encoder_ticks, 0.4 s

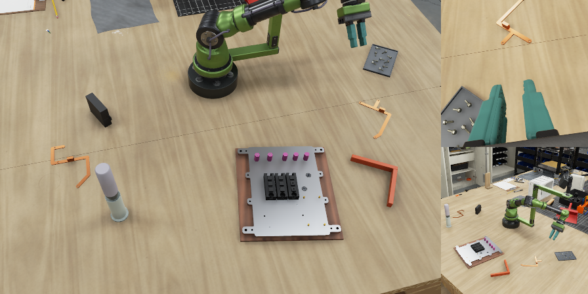R joints -64 59 63 86 -133 128 -90, 60 484 120, 72 3 -69, 3 -100 0, 23. Camera 1047 -240 1033, -59 15 -79, 24 97 0
1323,2717,2765,3030,537,3506,1026,23

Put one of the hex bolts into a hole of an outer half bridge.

1343,2771,2697,3154,312,3279,1063,23
